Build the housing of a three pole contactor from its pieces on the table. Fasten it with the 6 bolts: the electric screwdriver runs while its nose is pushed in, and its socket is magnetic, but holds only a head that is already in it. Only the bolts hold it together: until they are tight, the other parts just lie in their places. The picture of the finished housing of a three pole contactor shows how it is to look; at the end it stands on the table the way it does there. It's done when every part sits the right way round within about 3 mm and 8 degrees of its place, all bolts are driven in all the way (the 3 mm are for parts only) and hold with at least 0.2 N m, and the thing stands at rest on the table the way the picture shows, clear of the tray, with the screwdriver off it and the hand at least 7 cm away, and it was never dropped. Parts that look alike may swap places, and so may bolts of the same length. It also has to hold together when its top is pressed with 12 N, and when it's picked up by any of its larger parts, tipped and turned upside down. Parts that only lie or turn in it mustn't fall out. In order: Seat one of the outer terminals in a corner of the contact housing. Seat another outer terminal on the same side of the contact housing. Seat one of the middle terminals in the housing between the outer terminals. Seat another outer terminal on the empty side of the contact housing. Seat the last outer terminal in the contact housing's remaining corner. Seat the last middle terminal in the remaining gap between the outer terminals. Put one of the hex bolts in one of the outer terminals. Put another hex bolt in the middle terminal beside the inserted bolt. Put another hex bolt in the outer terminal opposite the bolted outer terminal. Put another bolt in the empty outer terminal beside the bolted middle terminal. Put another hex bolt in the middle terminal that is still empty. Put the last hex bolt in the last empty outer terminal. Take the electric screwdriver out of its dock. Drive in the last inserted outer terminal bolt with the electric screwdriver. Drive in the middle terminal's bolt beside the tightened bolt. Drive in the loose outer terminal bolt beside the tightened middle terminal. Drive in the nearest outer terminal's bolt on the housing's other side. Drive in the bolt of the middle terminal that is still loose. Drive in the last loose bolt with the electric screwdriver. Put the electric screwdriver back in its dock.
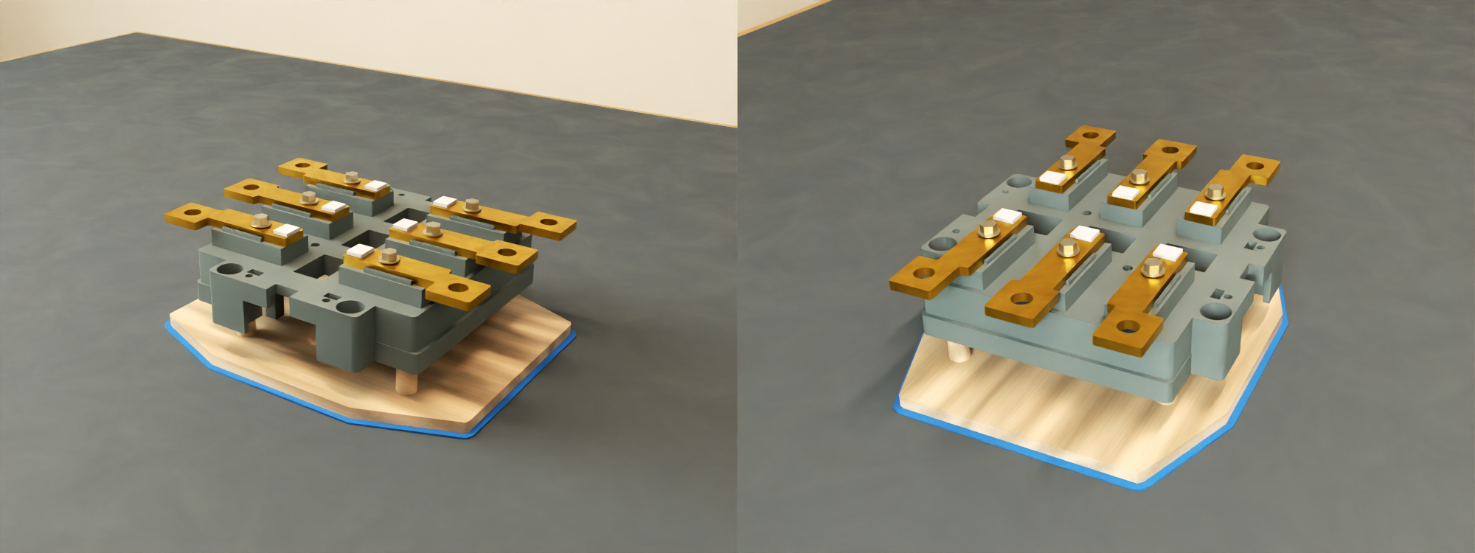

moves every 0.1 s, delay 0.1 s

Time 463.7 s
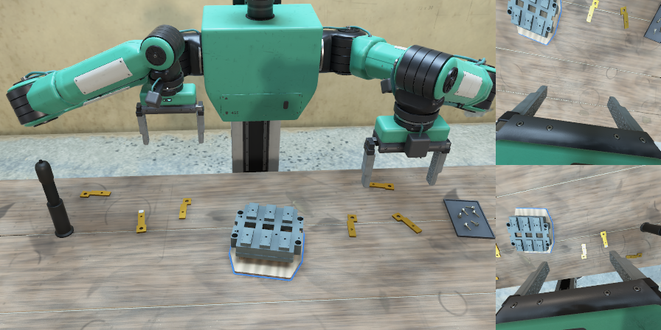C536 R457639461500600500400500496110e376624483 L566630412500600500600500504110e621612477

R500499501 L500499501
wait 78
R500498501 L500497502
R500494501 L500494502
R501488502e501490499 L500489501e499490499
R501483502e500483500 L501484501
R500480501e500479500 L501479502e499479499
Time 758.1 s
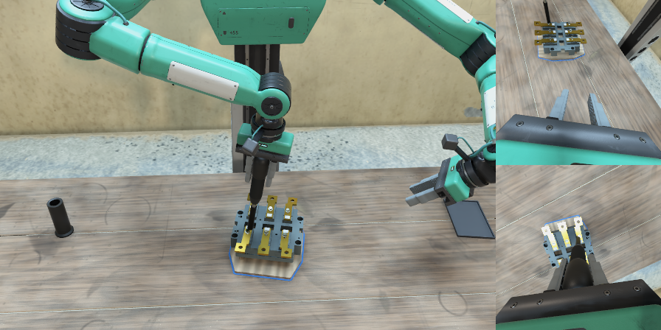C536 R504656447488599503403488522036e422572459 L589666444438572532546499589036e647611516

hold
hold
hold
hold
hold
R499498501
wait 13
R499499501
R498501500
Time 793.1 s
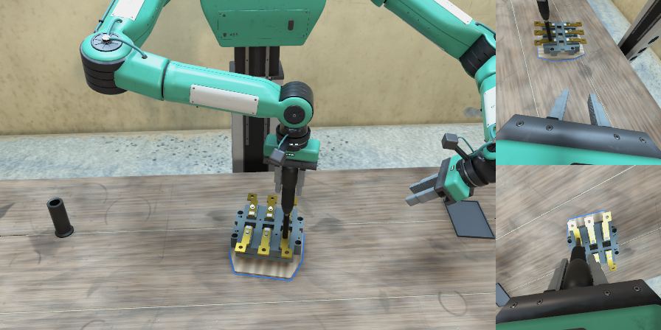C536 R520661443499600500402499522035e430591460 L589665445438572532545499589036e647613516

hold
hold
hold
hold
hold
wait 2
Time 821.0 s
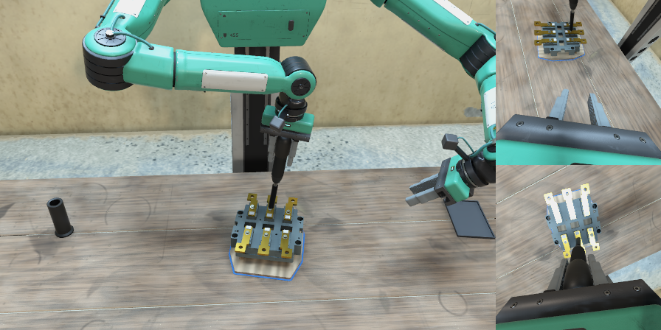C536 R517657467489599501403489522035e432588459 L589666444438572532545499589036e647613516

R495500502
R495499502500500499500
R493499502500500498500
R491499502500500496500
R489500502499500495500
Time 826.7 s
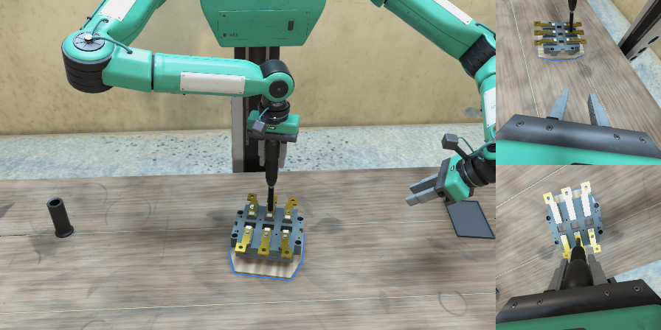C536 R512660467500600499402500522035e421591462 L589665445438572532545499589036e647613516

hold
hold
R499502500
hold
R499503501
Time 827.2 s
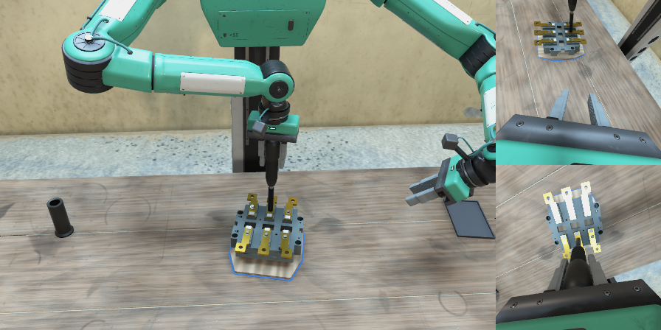C536 R512660467500600500402500521035e421591462 L589665445438572532545499589036e647613516

hold
hold
hold
hold
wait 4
Re497513505
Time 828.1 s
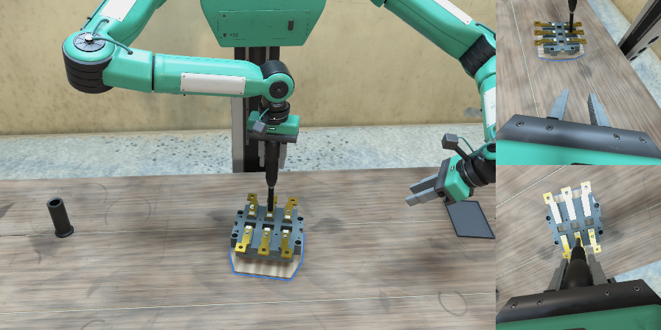C536 R512661467500600499402500521035e421591462 L589665445438572532545499589036e647613516

hold
hold
hold
hold
hold
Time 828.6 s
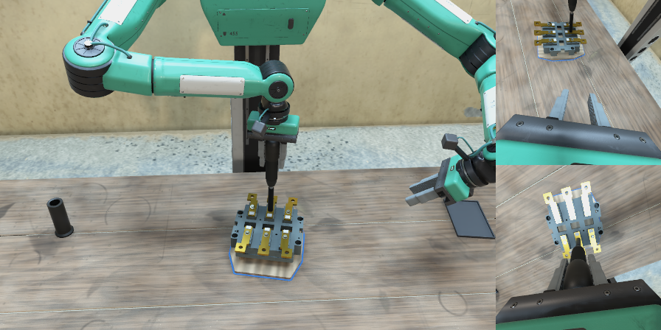C536 R512661467500600499402500521035e420594463 L589666445438572532545499589036e647612516

hold
hold
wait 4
R499497501
R497492501
R492486502500500498500
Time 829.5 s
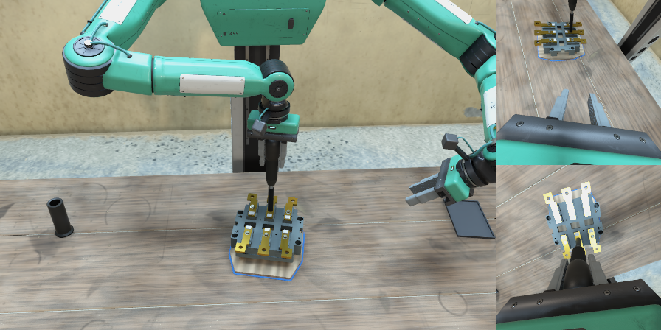C536 R512660467500600499402500521035e420593463 L589665444438572532545499589036e647612516

R486480502500500497500
R478482503499500496500
R472490504499500495500
R470498505499500495500
R472502504499500495500
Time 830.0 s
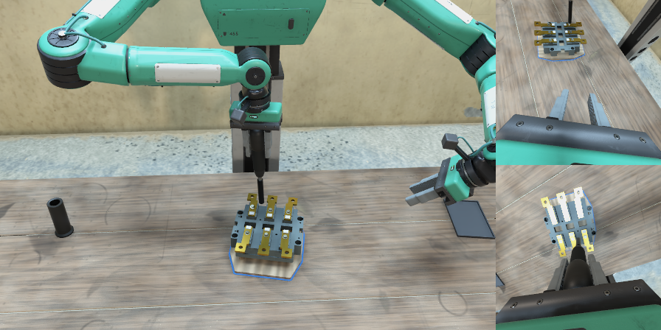C536 R503654468507600498403507521035e408590466 L589665445438572532545499589036e647612516

R481503503
R490502502500500498500
R497501501
hold
hold
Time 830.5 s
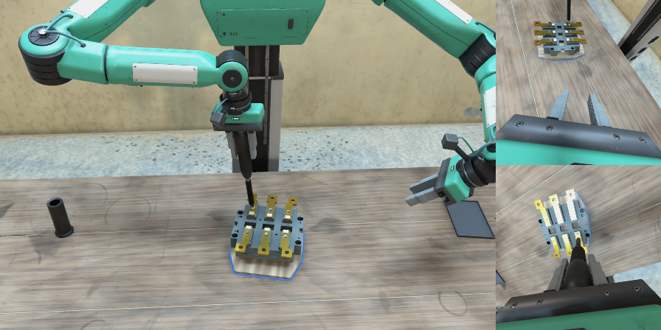C536 R496655469512599498403512521035e397591471 L589665444438572532545499589036e647612516

hold
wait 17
R499501501
R499505501
R499506502
R499503502
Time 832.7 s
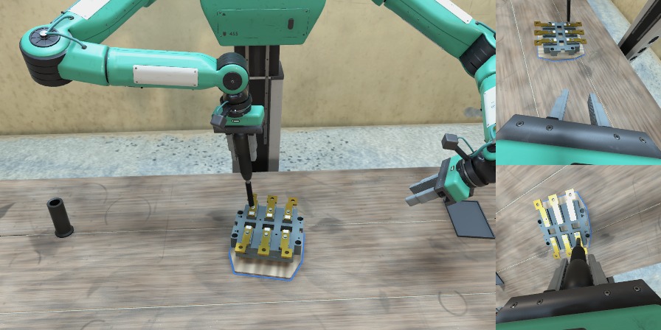C536 R496657469512599498403512521035e397592471 L589665444438572532545499589036e647612516

R499501501
R500501500
R501500500
hold
R502500500
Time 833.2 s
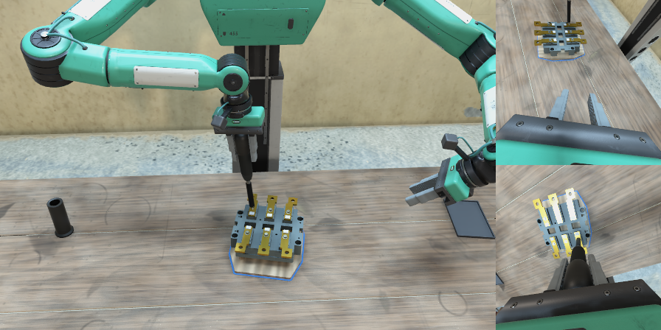C536 R496657469511599498403512521035e398592471 L589665444438572532545499589036e647612516

R502500501
R503500501
R502500501
R503500500500500500500
R504499500500500501500
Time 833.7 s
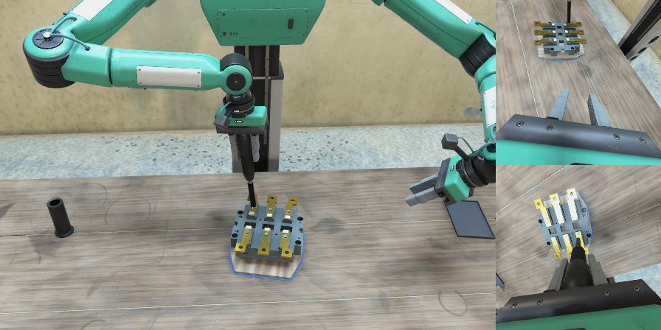C536 R498657469511599497403511521035e399592471 L589665444438572532545499589036e647612516

R506500500500500503500
R508500500501500506500
R509499500501500507500
R508500500501500507500
R505499500
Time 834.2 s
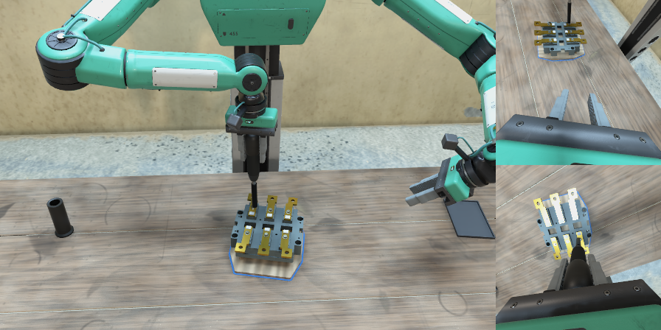C536 R502657468502600499402502521035e407592467 L589666444438572532545499589036e647612516

R502499500500500501500
R499499501
hold
hold
Re500515504
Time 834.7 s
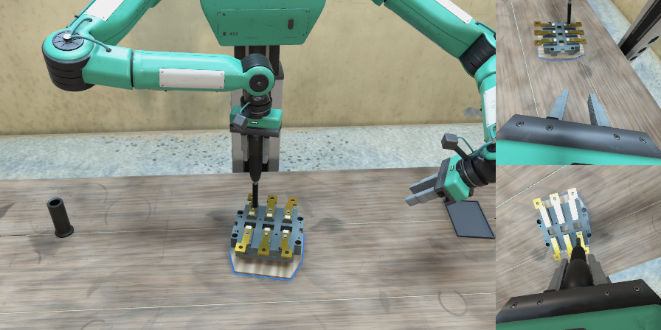C536 R503657468500600499402500522035e410591465 L589665444438572532545499589036e647612516

hold
hold
hold
hold
hold
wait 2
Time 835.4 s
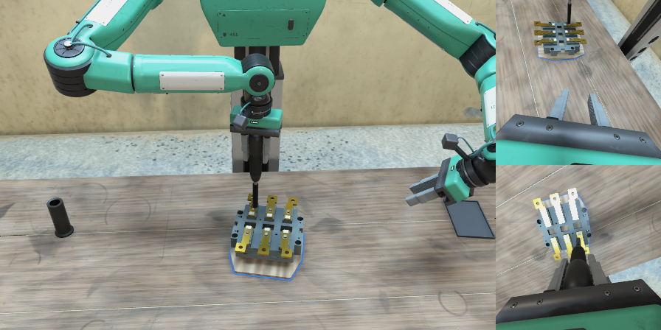C536 R503657468500600499402500521035e410595466 L589665444438572532545499589036e647612516

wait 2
R499498501
R499494501
R499488501
R498479500
R497474499
R495475497
R494481497
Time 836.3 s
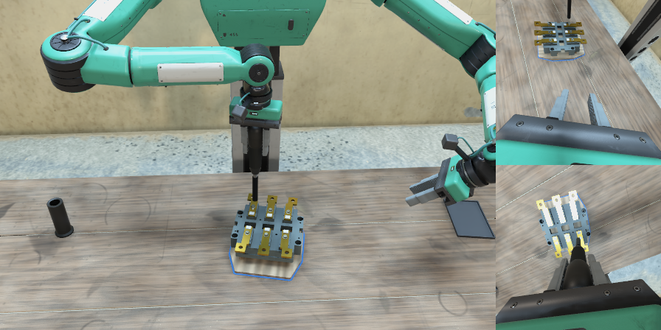C536 R502650468500600499402500521035e410591465 L589665444438572532545499589036e647612516

R495489498
hold
hold
hold
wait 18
R502502502500500502500
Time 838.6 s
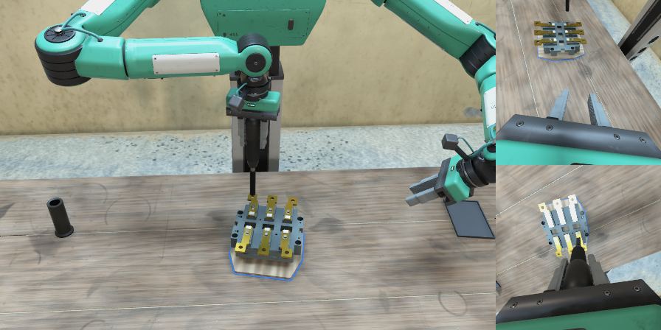C536 R501645467500600499402500521035e408589465 L589665444438572532545499589036e647612516

R506508503500500504500
R511515505501500506500
R514521506501500507500
R511520505501500507500
R506514504500500504500
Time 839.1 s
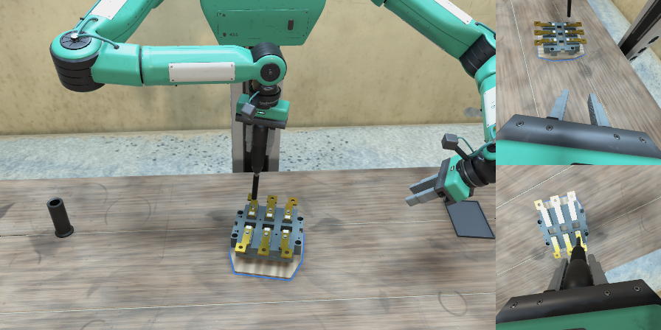C536 R505652468492600501403492521035e417591463 L589666444438572532545499589036e647612516

R501507502500500502500
hold
hold
hold
hold
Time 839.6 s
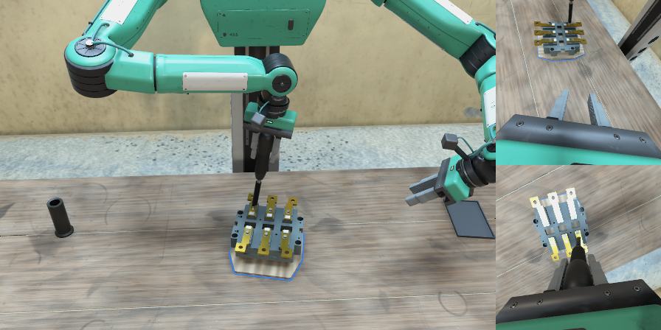C536 R507656469487599501403487521035e422593462 L589665444438572532545499589036e647612516

hold
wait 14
R499501501
R499503501
R499503501
R499501501
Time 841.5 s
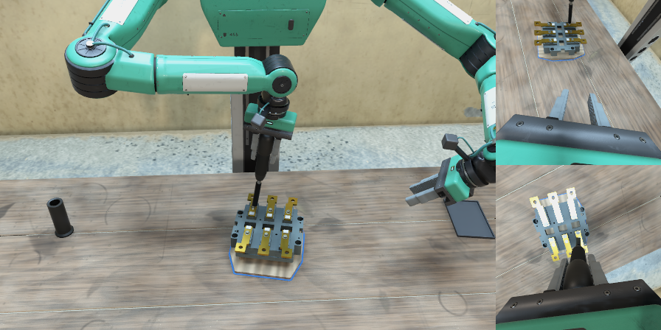C536 R507657468487599501403487521035e422594462 L589666444438572532545499589036e647612516

R498501501
hold
R497500502
R496500502
R495500502
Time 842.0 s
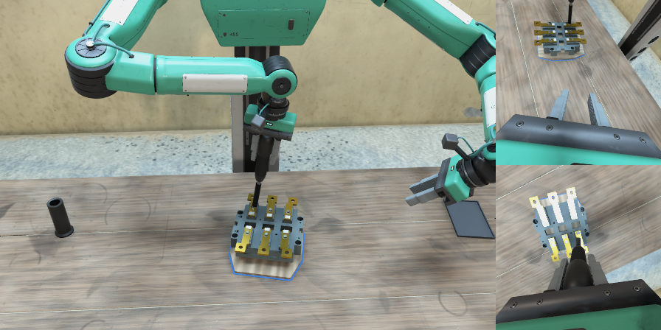C536 R507658468487599501403487521035e421594462 L589666445438572532545499589036e647612516

hold
R496500501
R496500501
R495500502500500499500
R494500502500500498500
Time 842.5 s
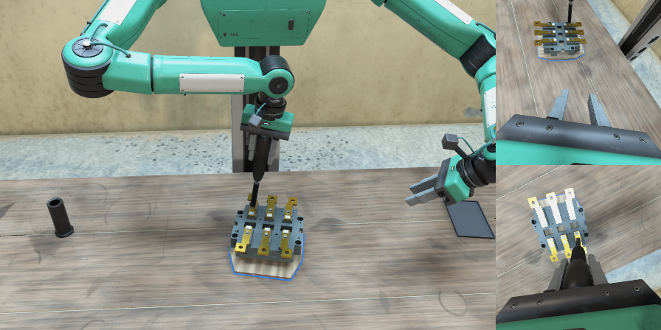C536 R505658469488599501403488521035e420594463 L589666444438572532545499589036e647612516

R491500502500500497500
R489499503499500495500
R489500503499501494500
R489500503500500495500
R493500502500500497500
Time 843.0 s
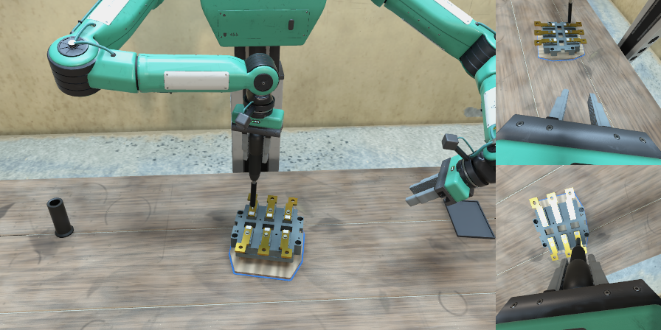C536 R502657469497600499402497522035e411595466 L589665444438572532545499589036e647612516

hold
hold
hold
hold
hold
